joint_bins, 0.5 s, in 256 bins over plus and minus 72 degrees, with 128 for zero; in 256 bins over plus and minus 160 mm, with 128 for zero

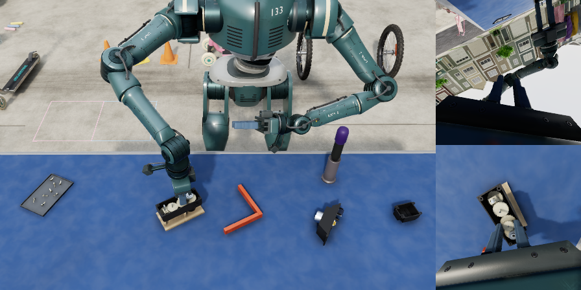R joints 88 37 -112 80 -87 67 117, 526 -227 79, 0 0 -100, -96 -27 0, 24. L joints 35 42 -80 114 8 18 -2, 325 -58 187, 14 -98 11, 79 18 58, 22. Torso joints 404. Base. Camera 1232 -108 1035, -69 -1 -72, 0 100 -1

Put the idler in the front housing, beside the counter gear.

127 128 128 128 128 128 128 48 128 128 128 128 128 128 128 51 128 128 128 128
